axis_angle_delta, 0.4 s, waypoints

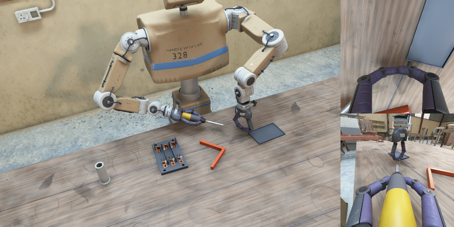R 255 -42 62, 49 83 -25, 86 -50 1, 26, tips 0 -22 146, 0 21 146. L 368 141 17, 0 0 -100, 93 37 0, 0, tips 0 8 130, 0 -7 129. Base. Camera 1372 -416 1025, -78 16 -61, 29 95 -12

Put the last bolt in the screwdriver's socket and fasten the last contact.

right position: 0.0 0.0 0.1; rotation: -0.92 0.38 -0.04 0.1; gripper: 1.1; thumb: 0.0 2.3 -0.9; index: 0.0 -3.3 -1.6
left position: -2.3 -2.5 -0.2; rotation: -0.01 0.00 -1.00 43.0; gripper: 0.0; thumb: 0.0 -0.2 -0.2; index: 0.0 0.3 -0.2
